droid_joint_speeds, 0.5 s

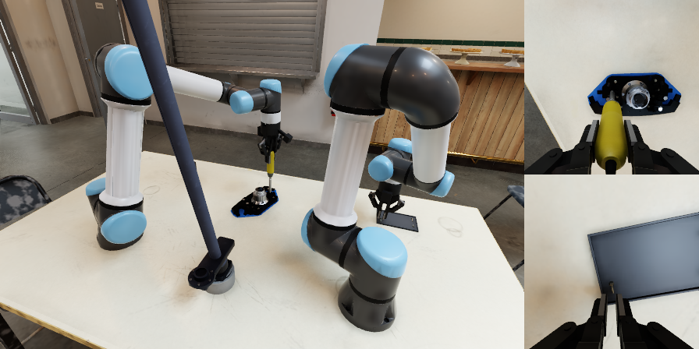R joints -26 5 136 141 90 166, 465 -466 45, 1 0 -100, -21 -98 -1, 10. L joints 32 15 95 110 90 102, 477 -7 205, 1 -2 -100, -94 34 -2, 29. Camera -506 -309 682, 83 28 -48, 33 -94 1

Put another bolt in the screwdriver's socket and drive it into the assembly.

[0.00, 0.00, 0.00, 0.00, 0.00, 0.00, 0.88, 0.00, 0.00, 0.02, 0.02, 0.00, 0.00, 0.77]
